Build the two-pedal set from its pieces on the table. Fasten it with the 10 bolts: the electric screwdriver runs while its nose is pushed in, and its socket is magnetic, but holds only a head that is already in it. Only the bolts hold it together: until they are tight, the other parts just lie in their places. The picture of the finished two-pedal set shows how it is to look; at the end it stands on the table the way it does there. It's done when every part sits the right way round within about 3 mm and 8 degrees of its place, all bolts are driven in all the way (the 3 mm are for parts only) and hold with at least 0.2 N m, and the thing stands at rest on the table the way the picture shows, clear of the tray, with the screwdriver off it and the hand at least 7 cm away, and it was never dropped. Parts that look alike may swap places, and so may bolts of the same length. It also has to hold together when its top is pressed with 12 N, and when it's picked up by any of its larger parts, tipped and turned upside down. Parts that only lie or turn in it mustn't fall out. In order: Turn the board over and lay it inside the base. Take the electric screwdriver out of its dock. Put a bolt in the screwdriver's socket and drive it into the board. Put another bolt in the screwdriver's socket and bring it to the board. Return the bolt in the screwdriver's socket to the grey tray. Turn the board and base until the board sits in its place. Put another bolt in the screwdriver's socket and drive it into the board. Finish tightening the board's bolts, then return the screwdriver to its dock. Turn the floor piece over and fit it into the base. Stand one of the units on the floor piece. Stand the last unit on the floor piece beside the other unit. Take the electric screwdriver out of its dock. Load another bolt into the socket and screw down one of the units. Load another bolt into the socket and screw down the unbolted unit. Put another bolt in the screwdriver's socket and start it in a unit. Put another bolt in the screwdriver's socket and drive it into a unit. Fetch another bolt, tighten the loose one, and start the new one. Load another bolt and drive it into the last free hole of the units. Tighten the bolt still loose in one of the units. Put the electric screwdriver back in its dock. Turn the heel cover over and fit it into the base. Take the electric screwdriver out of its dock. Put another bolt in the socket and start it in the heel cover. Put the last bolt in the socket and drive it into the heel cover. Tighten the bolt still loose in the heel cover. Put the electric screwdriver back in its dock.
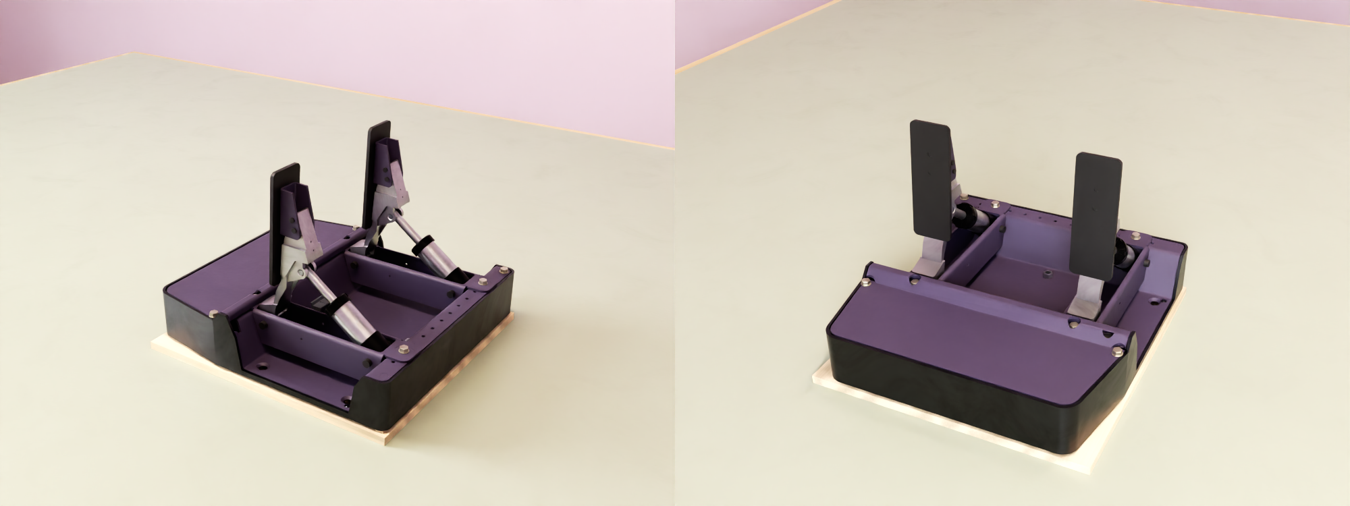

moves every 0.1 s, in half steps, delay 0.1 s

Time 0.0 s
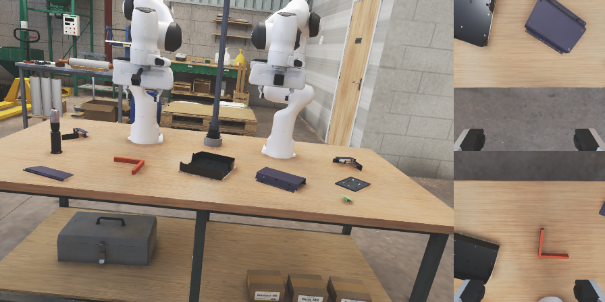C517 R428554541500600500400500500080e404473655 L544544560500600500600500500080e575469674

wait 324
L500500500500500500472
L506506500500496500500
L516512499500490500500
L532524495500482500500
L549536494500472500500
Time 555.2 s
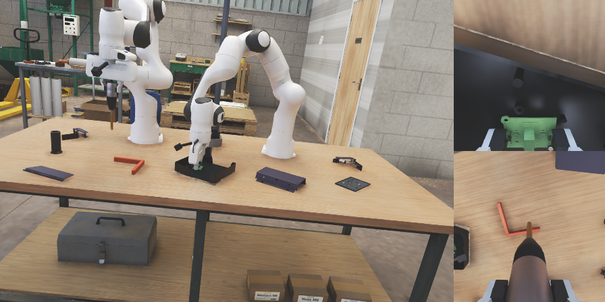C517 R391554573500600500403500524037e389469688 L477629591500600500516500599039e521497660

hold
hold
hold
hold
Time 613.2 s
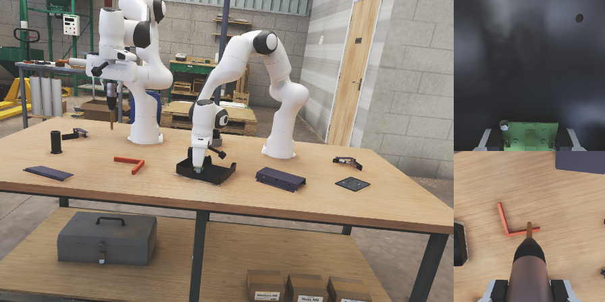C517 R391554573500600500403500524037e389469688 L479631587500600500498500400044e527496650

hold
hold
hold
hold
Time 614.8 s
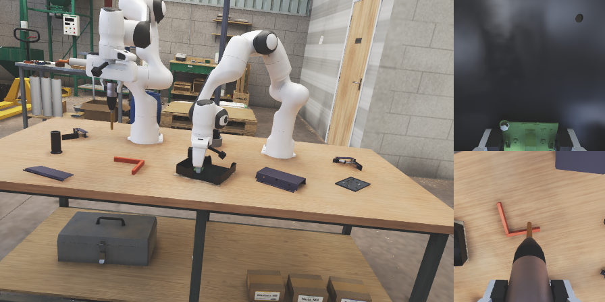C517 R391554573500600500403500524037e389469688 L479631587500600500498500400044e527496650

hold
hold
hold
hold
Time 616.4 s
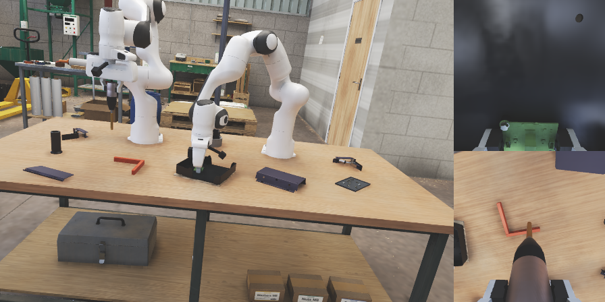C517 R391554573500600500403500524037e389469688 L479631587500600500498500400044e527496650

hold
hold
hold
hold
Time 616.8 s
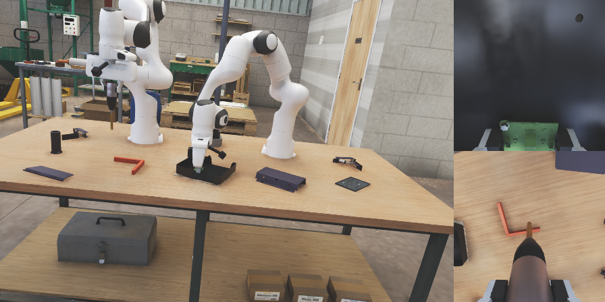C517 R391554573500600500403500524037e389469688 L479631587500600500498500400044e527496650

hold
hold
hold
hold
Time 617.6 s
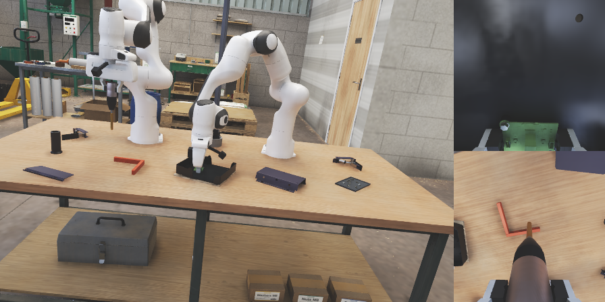C517 R391554573500600500403500524037e389469688 L479631587500600500498500400044e527496650

L499500498500498500500
hold
L500500500
hold
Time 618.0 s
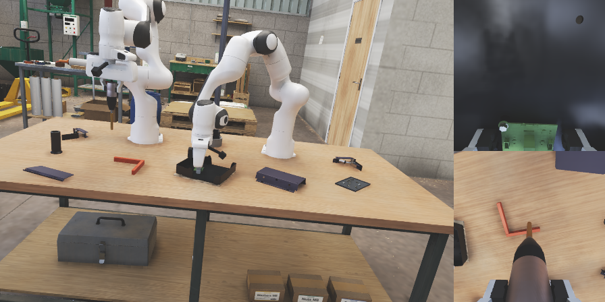C517 R391554573500600500403500524037e389469688 L479631587500600500499500400058e527496650

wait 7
L500498500
L500496500
L498490501
L498482501
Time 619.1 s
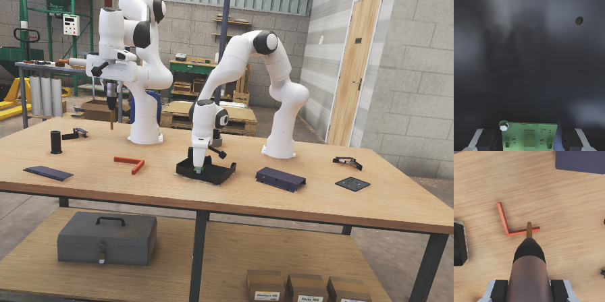C517 R391554573500600500403500524037e389469688 L479630587500600500499500400058e527496650

L500472500
L500464500
L498458501
L500458500
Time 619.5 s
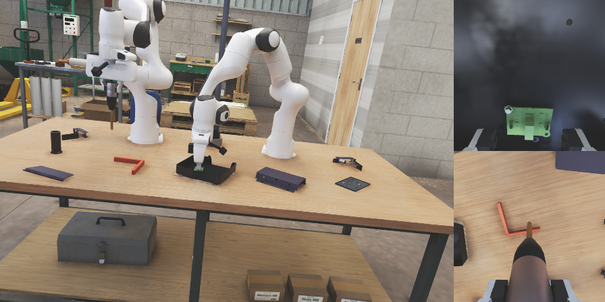C517 R391554573500600500403500524037e389469688 L479625587500600500500500400058e530492652

L501466497
L500478500
L498488501
hold
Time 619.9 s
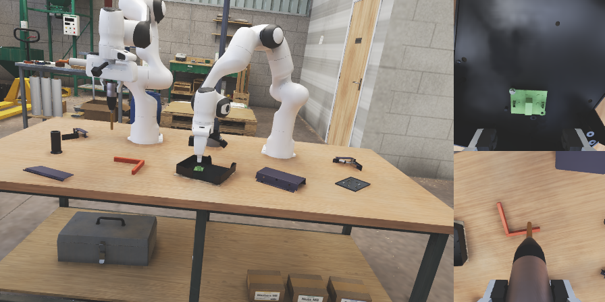C517 R391554573500600500403500524037e389469688 L479618587500600500499500400058e533488654

L502500499
hold
hold
hold
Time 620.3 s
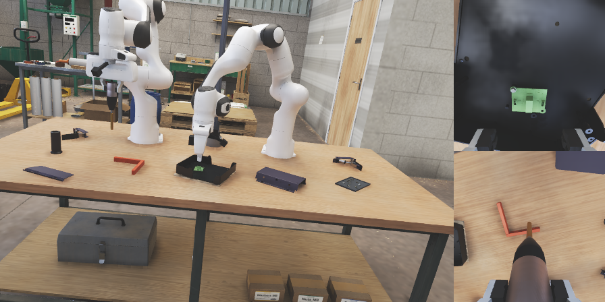C517 R391554573500600500403500524037e389469688 L479617587500600500499500400058e533488654

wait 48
L500500500500500500460
L500500500500500500460
L503502501500500500460
L506504504500500500469
L507506508
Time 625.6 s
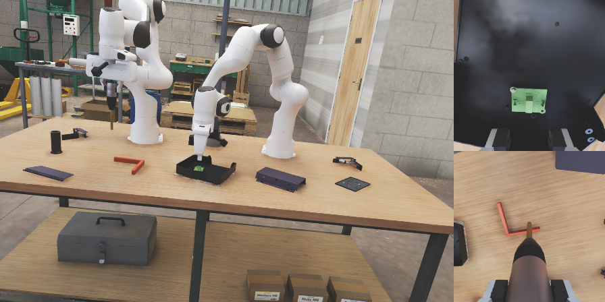C517 R391554573500600500403500524037e389469688 L480617587500600500499500400027e533488654

L508508512
L511512513
L513512512e496500506
L515512512
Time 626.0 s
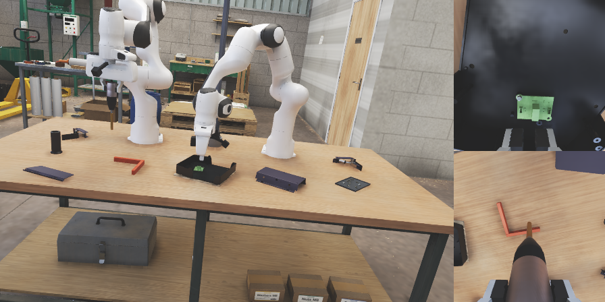C517 R391554573500600500403500524037e389469688 L481619589500600500499500400011e534488654

L512514511
L509516507
L504518505
L503518503
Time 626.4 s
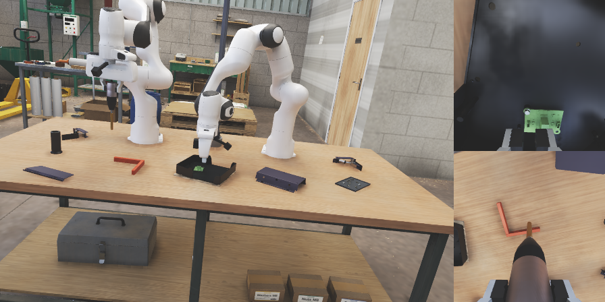C517 R391554573500600500403500524037e389469688 L484622592500600500499500400011e533488655

L501518502
L500516500
L502514499
L502512499
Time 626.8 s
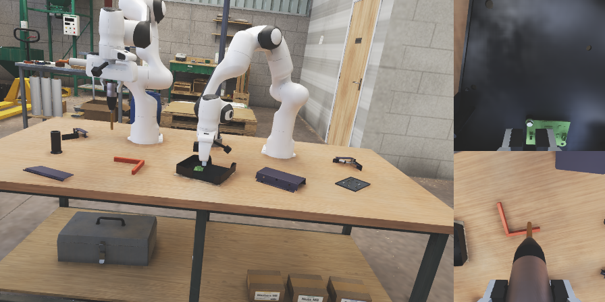C517 R391554573500600500403500524037e389469688 L484625592500600500499500400011e531490653

L498508501
L498506501
hold
hold
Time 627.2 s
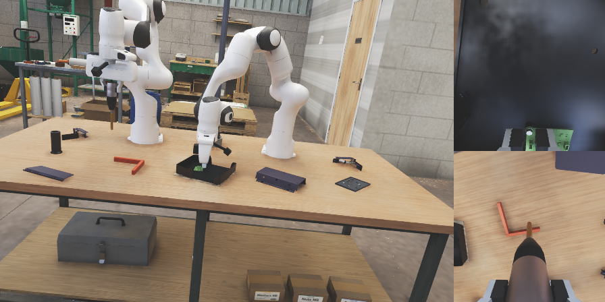C517 R391554573500600500403500524037e389469688 L484628592500600500499500400011e530491653

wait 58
L502502499
hold
L500504500
hold
L500504500
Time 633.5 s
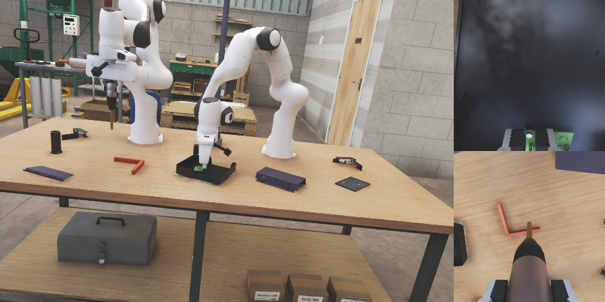C517 R391554573500600500403500524037e389469688 L484628592500600500499500400011e530492652

hold
L502502499
hold
L500502500
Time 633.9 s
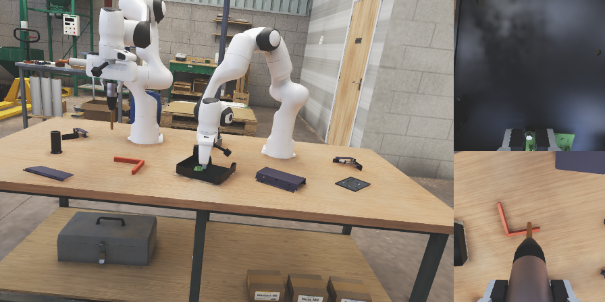C517 R391554573500600500403500524037e389469688 L484629592500600500499500400011e530492652

hold
hold
hold
hold
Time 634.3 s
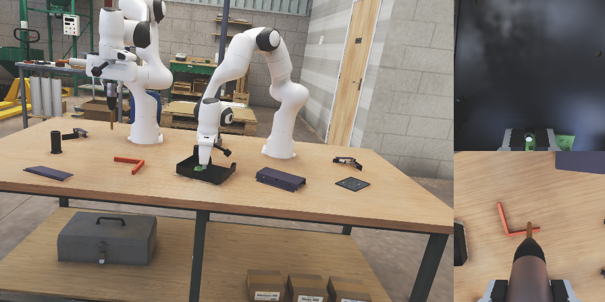C517 R391554573500600500403500524037e389469688 L485629592500600500499500400011e530492652

L498500501500500500497
hold
L498500501500500500506
hold
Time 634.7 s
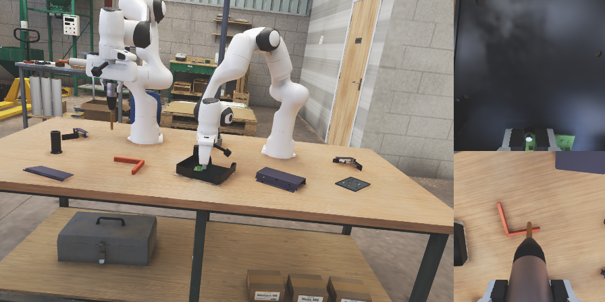C517 R391554573500600500403500524037e389469688 L484629592500600500500500400010e530492652

L500500500500500500497
hold
hold
L500500500
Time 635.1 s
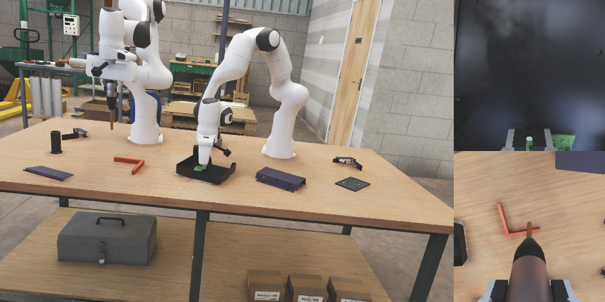C517 R391554573500600500403500524037e389469688 L484629592500600500500500400005e530492652

hold
hold
L500500500500500500506
hold
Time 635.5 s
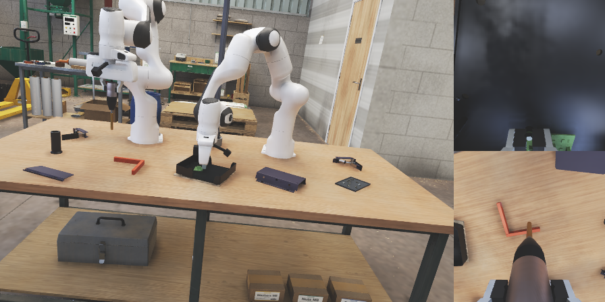C517 R391554573500600500403500524037e389469688 L484629592500600500500500400005e530492652

hold
hold
hold
hold
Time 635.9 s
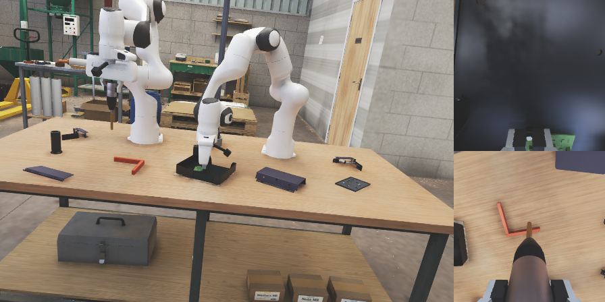C517 R391554573500600500403500524037e389469688 L484629592500600500500500400005e530492652

hold
hold
hold
hold
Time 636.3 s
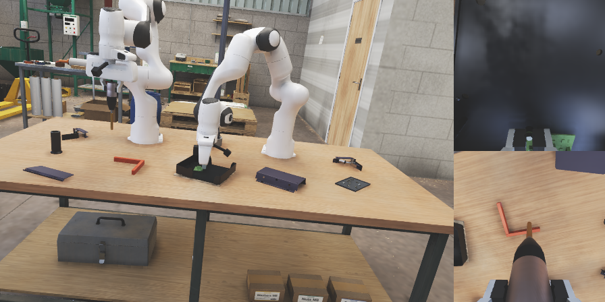C517 R391554573500600500403500524037e389469688 L484629592500600500500500400005e530492652

hold
hold
hold
hold
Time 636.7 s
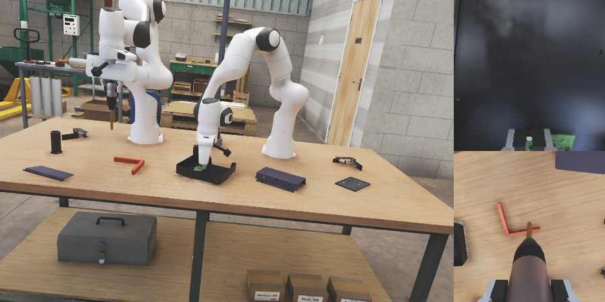C517 R391554573500600500403500524037e389469688 L484629592500600500500500400005e530492652

hold
hold
hold
hold
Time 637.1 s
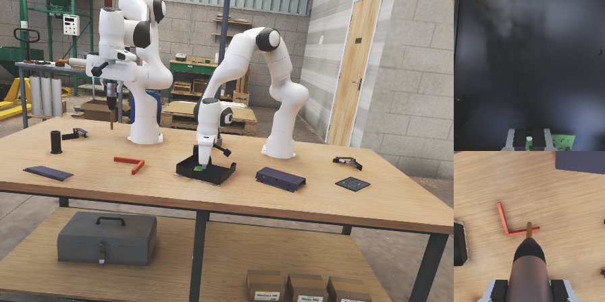C517 R391554573500600500403500524037e389469688 L484629592500600500500500400005e530492652

hold
hold
hold
hold
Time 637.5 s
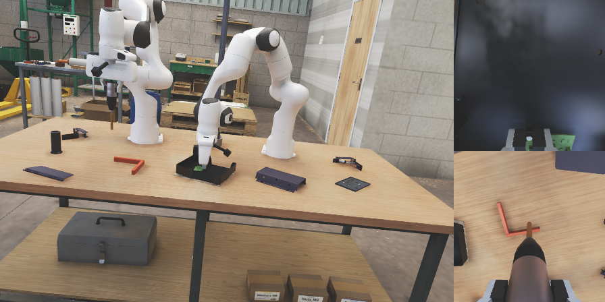C517 R391554573500600500403500524037e389469688 L484629592500600500500500400005e530492652

hold
hold
hold
hold
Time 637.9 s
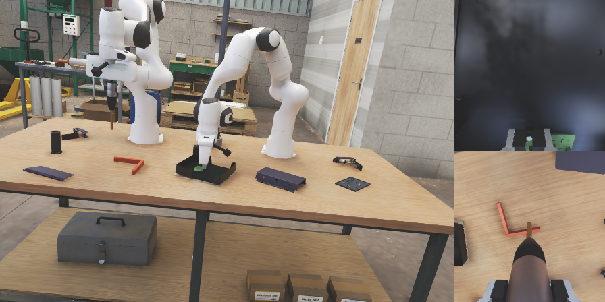C517 R391554573500600500403500524037e389469688 L484629592500600500500500400005e530492652

hold
hold
hold
hold
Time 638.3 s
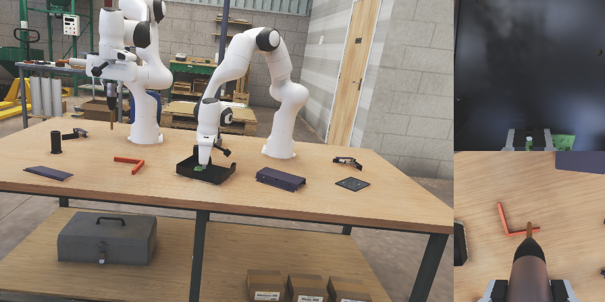C517 R391554573500600500403500524037e389469688 L484629592500600500500500400005e530492652

hold
hold
hold
hold
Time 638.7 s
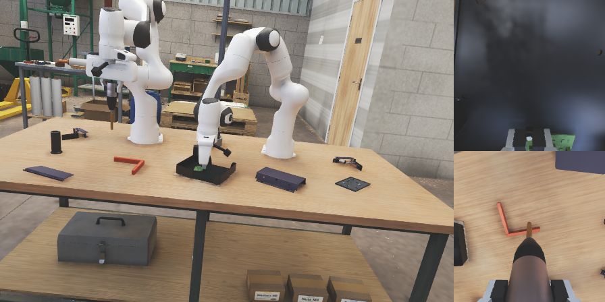C517 R391554573500600500403500524037e389469688 L484629592500600500500500400005e530492652

hold
hold
hold
hold
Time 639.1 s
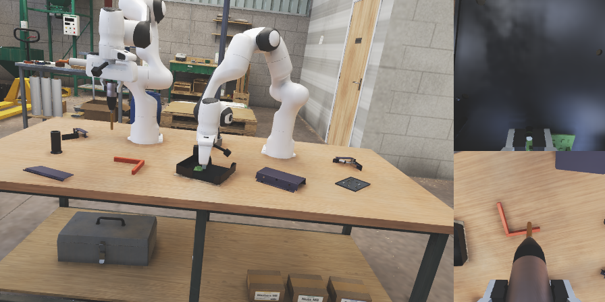C517 R391554573500600500403500524037e389469688 L484629592500600500500500400005e530492652

hold
hold
hold
hold
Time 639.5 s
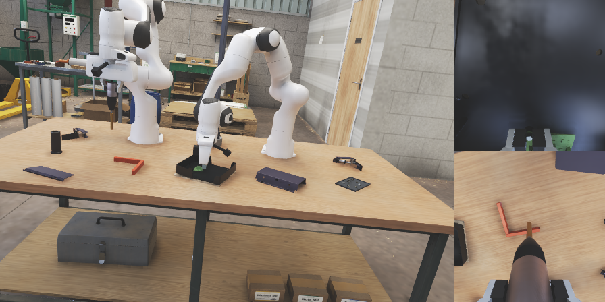C517 R391554573500600500403500524037e389469688 L484629592500600500500500400005e530492652

hold
hold
hold
hold
